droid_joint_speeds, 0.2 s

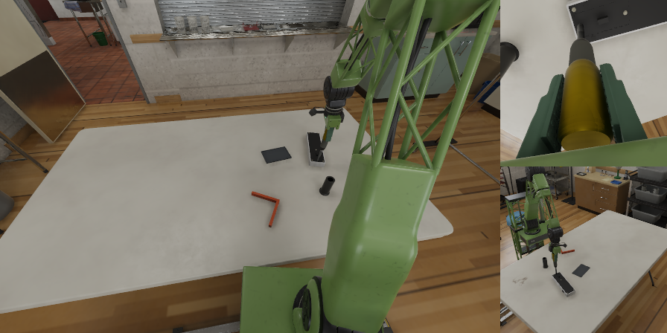R joints 9 29 118 -14 33 -82, 717 -138 185, 0 -12 -99, 99 -10 1, 34. Torso joints 587. Base. Head 2 48. Camera 18 197 747, 67 2 -74, 3 -100 0

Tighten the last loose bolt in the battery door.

[0.01, 0.01, 0.00, 0.00, -0.01, 0.00, 1.00, 0.000, 0.000, 0.000, 0.00, 0.00, 0.00]
